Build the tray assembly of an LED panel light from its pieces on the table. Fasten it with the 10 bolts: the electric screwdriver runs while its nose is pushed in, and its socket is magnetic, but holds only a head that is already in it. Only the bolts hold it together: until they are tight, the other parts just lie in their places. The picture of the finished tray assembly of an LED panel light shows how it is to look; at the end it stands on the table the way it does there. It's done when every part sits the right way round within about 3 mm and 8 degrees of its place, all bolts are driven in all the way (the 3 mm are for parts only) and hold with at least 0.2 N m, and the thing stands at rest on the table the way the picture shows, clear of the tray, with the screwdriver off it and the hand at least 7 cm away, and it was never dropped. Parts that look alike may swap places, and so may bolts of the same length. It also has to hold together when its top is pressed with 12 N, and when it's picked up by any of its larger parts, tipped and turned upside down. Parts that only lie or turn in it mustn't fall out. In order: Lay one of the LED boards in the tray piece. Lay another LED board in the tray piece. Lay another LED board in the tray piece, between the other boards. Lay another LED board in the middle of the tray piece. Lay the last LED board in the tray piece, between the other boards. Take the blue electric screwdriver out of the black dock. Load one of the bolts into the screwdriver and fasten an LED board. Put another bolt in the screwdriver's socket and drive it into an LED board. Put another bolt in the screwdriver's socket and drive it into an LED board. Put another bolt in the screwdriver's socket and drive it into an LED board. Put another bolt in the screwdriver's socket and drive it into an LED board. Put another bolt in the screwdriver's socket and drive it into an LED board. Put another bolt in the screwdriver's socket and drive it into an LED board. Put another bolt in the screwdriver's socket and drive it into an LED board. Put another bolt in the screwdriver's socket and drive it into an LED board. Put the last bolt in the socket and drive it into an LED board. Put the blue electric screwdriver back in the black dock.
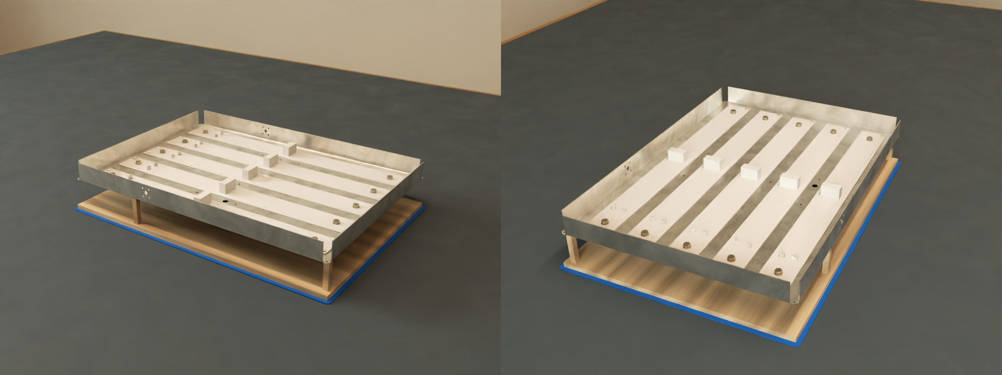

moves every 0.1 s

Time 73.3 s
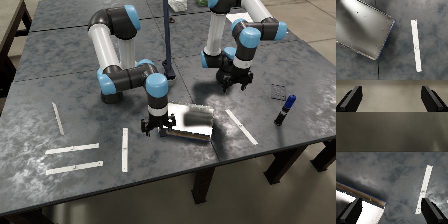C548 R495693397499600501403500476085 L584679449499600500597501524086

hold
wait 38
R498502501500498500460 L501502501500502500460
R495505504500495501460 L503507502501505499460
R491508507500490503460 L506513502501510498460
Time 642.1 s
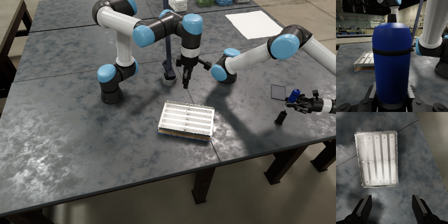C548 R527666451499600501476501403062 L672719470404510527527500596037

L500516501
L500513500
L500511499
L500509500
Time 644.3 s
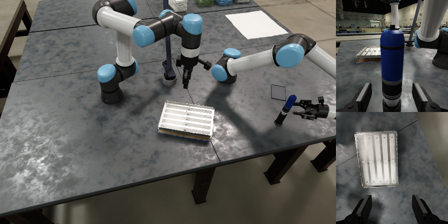C548 R527666451499600501476500403062 L685727466404511527527500596063

L531498492
L523499494
L515499496
L507499498
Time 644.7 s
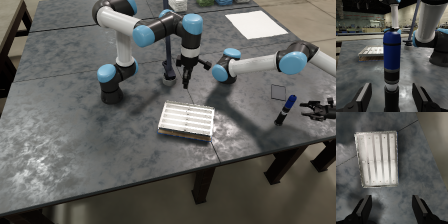C548 R527666451499600501476500403062 L694726464404511527527500596063

hold
hold
hold
hold
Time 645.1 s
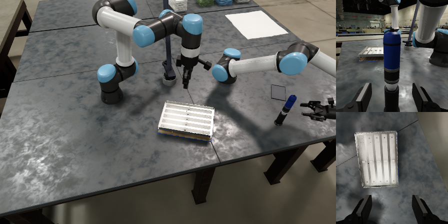C548 R527666451499600501476501403062 L694726464404511527527500596063

hold
hold
hold
hold
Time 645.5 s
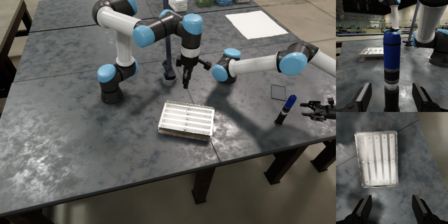C548 R527666451499600501476501403062 L694726464404511527527500596063

done
